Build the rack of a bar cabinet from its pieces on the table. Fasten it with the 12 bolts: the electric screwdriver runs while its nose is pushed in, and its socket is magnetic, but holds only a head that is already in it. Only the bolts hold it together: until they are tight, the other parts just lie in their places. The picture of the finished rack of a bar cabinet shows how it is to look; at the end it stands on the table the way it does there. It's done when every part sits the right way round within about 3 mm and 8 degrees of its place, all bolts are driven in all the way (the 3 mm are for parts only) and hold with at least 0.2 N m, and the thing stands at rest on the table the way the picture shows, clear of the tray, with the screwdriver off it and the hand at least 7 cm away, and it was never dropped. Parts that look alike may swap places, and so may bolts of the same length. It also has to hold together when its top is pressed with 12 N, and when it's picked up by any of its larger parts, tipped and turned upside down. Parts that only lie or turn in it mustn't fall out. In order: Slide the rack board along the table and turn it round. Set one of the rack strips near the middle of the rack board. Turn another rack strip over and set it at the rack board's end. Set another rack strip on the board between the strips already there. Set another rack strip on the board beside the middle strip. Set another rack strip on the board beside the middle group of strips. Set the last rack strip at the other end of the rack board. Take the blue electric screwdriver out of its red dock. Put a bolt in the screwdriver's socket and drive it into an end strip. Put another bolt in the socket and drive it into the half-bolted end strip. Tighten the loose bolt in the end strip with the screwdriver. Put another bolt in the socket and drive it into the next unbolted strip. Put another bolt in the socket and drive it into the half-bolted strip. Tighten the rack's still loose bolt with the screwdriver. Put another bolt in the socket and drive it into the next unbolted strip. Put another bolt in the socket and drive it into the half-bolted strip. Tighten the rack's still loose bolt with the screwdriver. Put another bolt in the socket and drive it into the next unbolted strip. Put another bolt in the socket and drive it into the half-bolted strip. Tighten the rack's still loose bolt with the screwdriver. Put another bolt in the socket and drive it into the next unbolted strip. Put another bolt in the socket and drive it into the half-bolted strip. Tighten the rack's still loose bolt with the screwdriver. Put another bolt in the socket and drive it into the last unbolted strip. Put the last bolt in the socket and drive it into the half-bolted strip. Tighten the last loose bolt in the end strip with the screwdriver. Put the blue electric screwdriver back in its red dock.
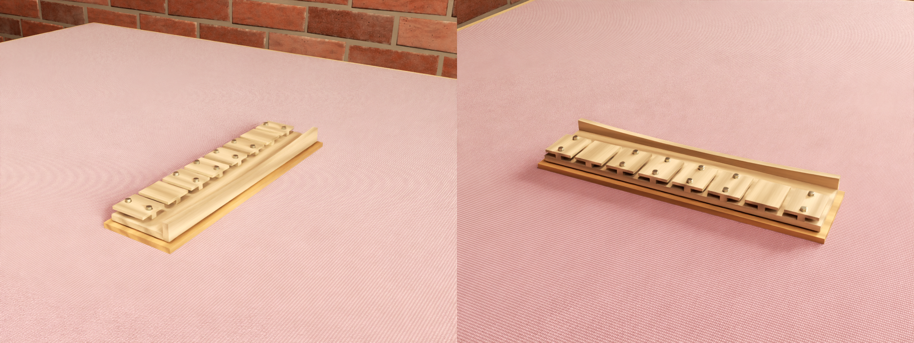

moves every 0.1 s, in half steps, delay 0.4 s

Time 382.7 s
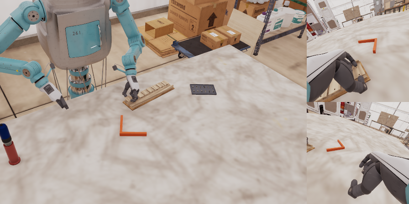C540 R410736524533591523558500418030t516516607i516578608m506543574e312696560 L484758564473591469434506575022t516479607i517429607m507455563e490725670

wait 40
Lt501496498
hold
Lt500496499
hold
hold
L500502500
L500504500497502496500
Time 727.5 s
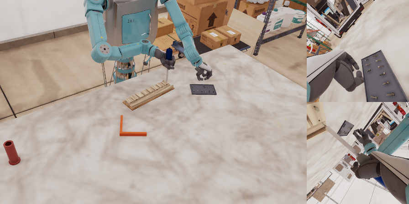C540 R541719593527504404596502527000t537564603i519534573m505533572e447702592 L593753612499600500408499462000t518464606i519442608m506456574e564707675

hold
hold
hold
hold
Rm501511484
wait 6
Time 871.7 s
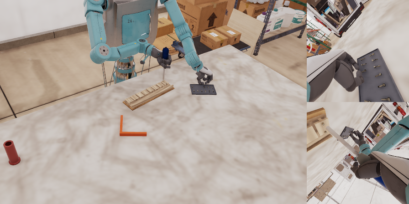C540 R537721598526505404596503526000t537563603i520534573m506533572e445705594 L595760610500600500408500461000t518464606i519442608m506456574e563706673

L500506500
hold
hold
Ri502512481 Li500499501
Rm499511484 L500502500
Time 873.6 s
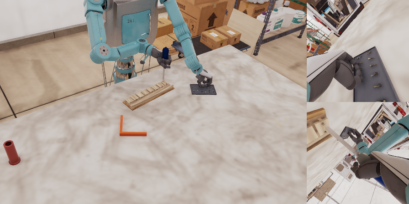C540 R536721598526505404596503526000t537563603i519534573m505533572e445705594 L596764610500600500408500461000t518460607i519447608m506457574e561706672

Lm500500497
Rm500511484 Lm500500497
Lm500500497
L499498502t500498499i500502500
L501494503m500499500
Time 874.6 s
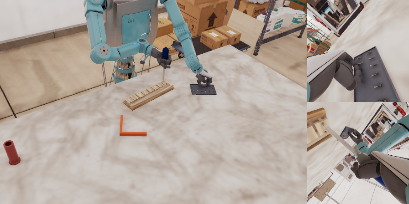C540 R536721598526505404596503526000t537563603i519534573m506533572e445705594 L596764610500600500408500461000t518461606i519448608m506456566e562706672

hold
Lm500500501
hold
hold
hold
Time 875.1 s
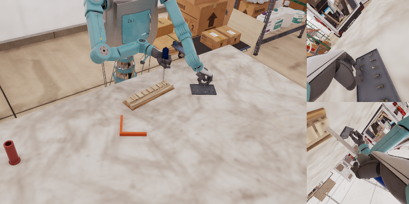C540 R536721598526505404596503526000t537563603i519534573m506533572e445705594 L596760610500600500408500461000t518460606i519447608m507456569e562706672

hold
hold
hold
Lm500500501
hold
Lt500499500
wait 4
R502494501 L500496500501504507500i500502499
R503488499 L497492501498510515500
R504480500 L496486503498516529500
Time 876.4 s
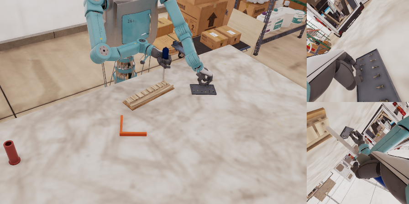C540 R536721598526505404596503526000t537563603i519534573m506533572e445705594 L596760610500600500408500461000t518460606i519447608m507456570e562706672

R506472501 L495482504497524542500
R508460502e515482490 L494474503493532553500e541490525
R510452499 L492470502487538561500e552478526
R512450500 L489466503480540565500
R513450501 L487466502475540566500
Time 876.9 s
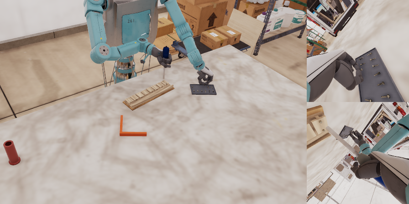C540 R537719598526505404596503526000t537563603i519534573m506533572e446704593 L595759610488599500406489467000t518460606i519447608m507456570e565706674

R512452502 L484468505467538564500
R512450500 L484468505460534560500
R512452502 L484468505453530556500
R515450506 L482466504448524553500
R521456512502498501500e530478496 L479464504440516547500
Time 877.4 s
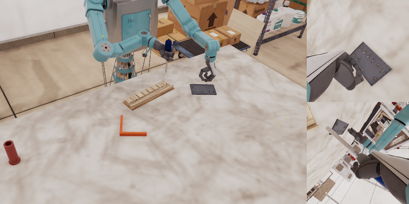C540 R540707598526505404596503526000t537563603i519534573m506533572e450699591 L590750611439579500421439503000t518460606i519448608m507456570e575702681

R525462516502496501500 L476464507435510544500
R528464520501496498500 L472468510431502537500
R528466520501496498500 L466472511430492532500
R530468521502494501500 L458480513430482527500
R533468523502494501500 L451490514431472521500e419574567
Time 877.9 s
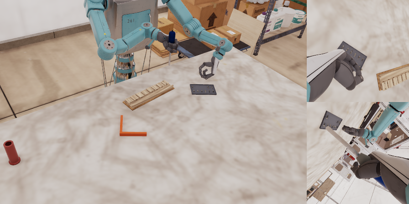C540 R544695599527505404596503527000t537563603i519534573m506533572e456695590 L584740611408539493464423552000t518460606i519448608m507456570e577705687

R533466523500494500500m499511484 L446498516432462515500e412568584
R533468523 L441504515437456511500e404556586
R528470520502496501500 L444506515448454508500e401542571
R524474515503496499500 L449508510459456505500e401528550
R517480511i502513483 L459506507471464502500e423516533
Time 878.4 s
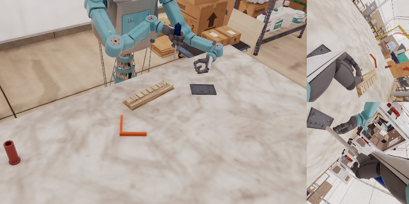C540 R552686605531505405595503531000t537563603i519534573m506533572e465691593 L574732613404502471472462588000t518460606i519448608m507456570e563721701

R510486506500498500500m500511485 L472504505481476501500e449508522
R504492505 L485504503490488501500
R502498501502498501500
Rm501511484 L498500499
R500500500
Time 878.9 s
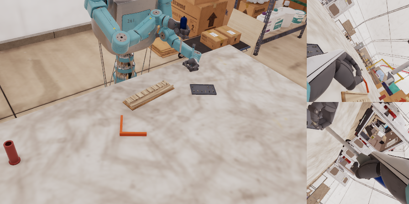C540 R559679609534505406594502534000t537563603i519534573m505533572e472687596 L562732615422479441439499580000t518460606i519448608m507456570e540731717

hold
hold
Lt501498499
hold
hold
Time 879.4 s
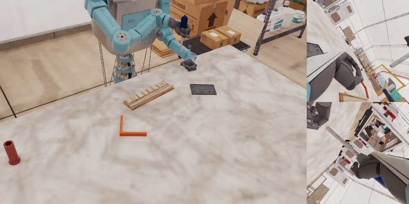C540 R560678610535505406594503535000t537563603i519534573m506533572e473687595 L561732616426476437435502576000t518460606i519448608m507456570e536732718

hold
hold
hold
Ri503512482
hold
hold
Rm500511484
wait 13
Ri502512482m499511484
hold
hold
hold
Lt500499499
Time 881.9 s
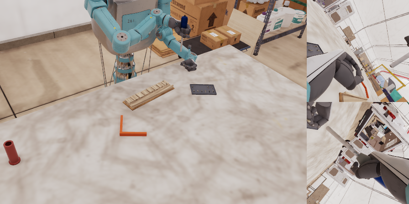C540 R560678610535505406594503535000t537563603i520534573m506533572e473687595 L561732616426476438435502576000t518460606i519448608m507456570e536732718

Rm500511484
hold
hold
hold
Rm501511484
hold
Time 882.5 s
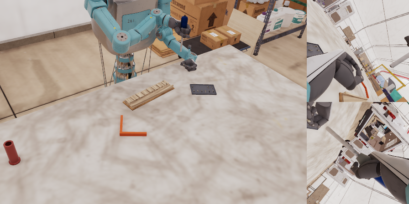C540 R560678610535505406594503535000t537563603i519534573m505533572e473687595 L561732616426476438435502576000t518460606i519448608m507456570e536732718

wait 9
Rm500511484
hold
hold
hold
hold
hold
R504504497502498501500 L500500500500502500500e513498505
R507510495502494501500 L500500500500506500500
R513516489502488501500 L501500498500512500500e534496501
R519522486502482501500 L501500498500516500500
R524528481502480501500 L503500499500520500500e550490493
R527530481502478501500 L503498499500522500500
R524528481502478501500e471496482 L503500499500520500500
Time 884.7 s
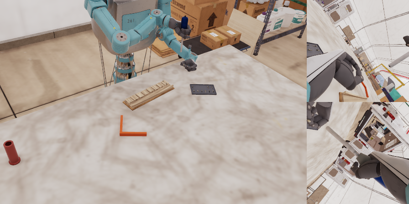C540 R561680609537505407593503537000t537563603i519534573m506533572e472687595 L561732616424476439437502578000t518460606i519448608m507456570e538732718

R519526483503482499500 L499500497500516500500
R511524488501488498500 L498500499500512500500
R507520495500492500500 L500500500501508498500
R504514497
R500510500
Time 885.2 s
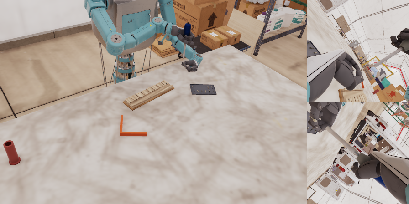C540 R568687605552506415585503552000t537563603i519534573m506533572e465687591 L561732616415476453451502587000t518460606i519448608m507456570e549729716

R498508499
R500504500
hold
hold
hold
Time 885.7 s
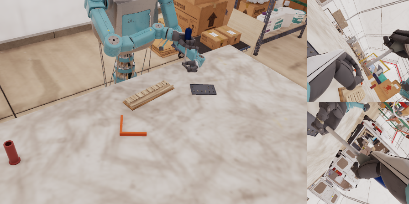C540 R570692604558505418582502558000t537563603i519534573m506533572e462689590 L561732616412477458457502590000t518460606i519448608m507456570e552728714

hold
Ri503512481
hold
hold
hold
hold
hold
hold
Rm499511484
hold
hold
hold
hold
Rm500511485
hold
Ri502513482
hold
hold
hold
Rm501511485
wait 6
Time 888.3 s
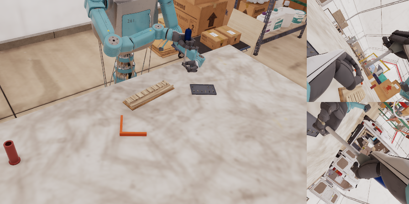C540 R570693604557505418582503558000t537563603i519534573m506533572e462690590 L561732616412477458457502590000t518460606i519448608m507456570e552728714

hold
hold
hold
hold
Rm500511485
hold
hold
hold
hold
hold
hold
Ri503513482
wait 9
Rm499511485
hold
hold
hold
hold
Rm500511485
hold
hold
hold
Lt499498499
Ri502513483m501511485
hold
hold
hold
hold
L500498500499502502500
L498494499
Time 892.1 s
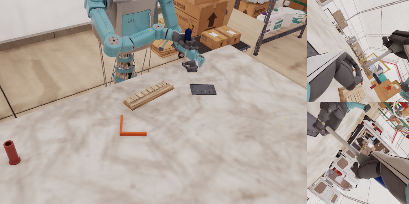C540 R570693604557505418582503558000t537563603i519534573m506533572e462690590 L561732616412477458457502590000t517460606i519448608m507456570e552728714

L499492497500504500500t501499499
Rm500511484 L499492497
L501492498
L500494500
L500496500
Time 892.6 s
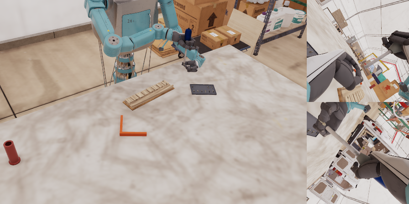C540 R570693604557505418582503558000t537563603i519534573m506533572e462690590 L561731616412476459458502591000t517460606i519448608m507456570e552728713

L500496500
L500496500
Ri503512482
L498498499
L498496499
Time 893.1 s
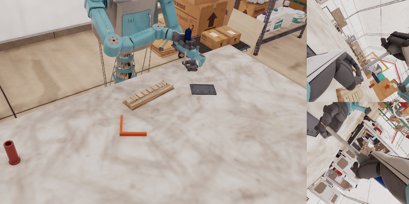C540 R570693604557505418582503558000t537563603i519534573m506533572e462690590 L561730615411476460459502591000t518460606i519448608m507456570e553728713

hold
L500498500
L500498500t500498500
hold
hold
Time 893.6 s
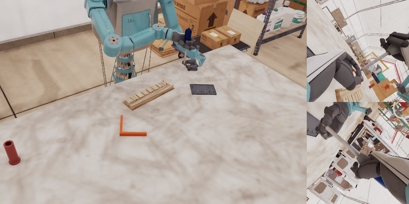C540 R570693604557505418582503558000t537563603i520534573m506533572e462690590 L561729615411476460459502591000t518461606i519448608m507456570e553728713

L500502500
L500504500
L500508500
Rm499511484 L500512500
L500512500
L500510500
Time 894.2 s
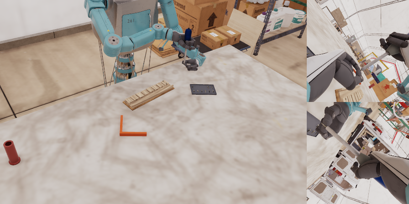C540 R570693604558505418582503558000t537563603i520534573m506533572e462690590 L561729615411476460459502591000t518460607i519448608m507456570e553728713

L500508500
Rm500511484
L500502500t500499499
Ri502512482
hold
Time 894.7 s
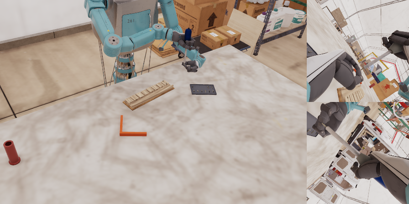C540 R570693604558505418582502558000t537563603i520534573m505533572e462690590 L561731615411476460459502591000t518460607i519448608m507456570e553728712

hold
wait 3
Rm501511484
hold
hold
hold
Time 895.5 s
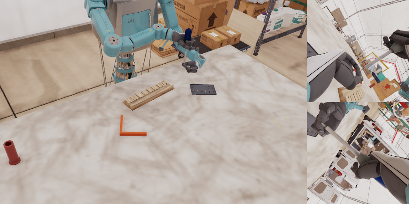C540 R570693604557505418582503558000t537563603i519534573m505533572e462690590 L561732615411476460459502591000t518459606i519448608m507456570e553728712

hold
hold
Rm500511484
hold
hold
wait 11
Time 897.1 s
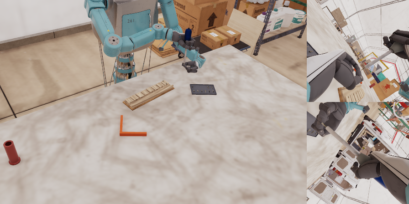C540 R570693604557505418582503558000t537563603i519534573m506533572e462690590 L561732615411476460459502591000t518459606i519448608m507456570e553728712

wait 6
Rm499511484
hold
hold
Rm500511484
hold
hold
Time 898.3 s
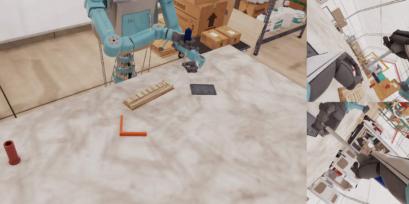C540 R570693604557505418582503558000t537563603i519534573m505533572e462690590 L561732615411476460459502591000t518459606i519448608m507456570e553728712

hold
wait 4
Rm501511484
hold
hold
hold
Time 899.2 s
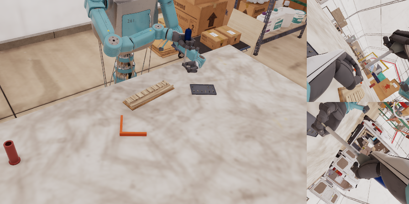C540 R570693604557505418582503558000t537563603i519534573m505533572e462690590 L561732615411476460459502591000t518459606i519448608m507456570e553728712

hold
Ri503512481
Rm500511484
L502500501t500497499i500503499
R497498498 L506502506t501493496i501507496m500500499
R491496495 L511504509t502487492i503512492m500500497
R483496490502502501500e488492489 L517508511503502495500t502485490i503513491
R471498486502506501500 L523508513509502489500
R455506482502510501500 L526508510517502477500t502490493i502508494m500500501
R440514480502516501500 L528506504524500465500t500499498i500499499m500500505
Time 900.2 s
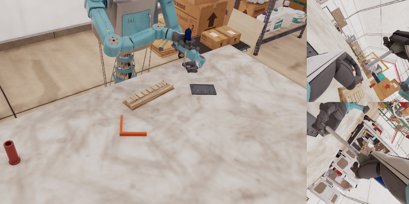C540 R569693604557505418582503558000t537563603i520534573m506533572e462690590 L561732615411476460459502591000t518459606i519449607m507457570e553728712

R424520476500520500500 L527504497532498451500t500505500i499493500
R415526476500524500500e449524497 L524502490536496442500i499493501m499500505
R411532476501526503500 L519502490536492435500t500505501
R412536477502526501500 L515508490534486434500
R418538475500524500500 L509514491532480433500m500500501
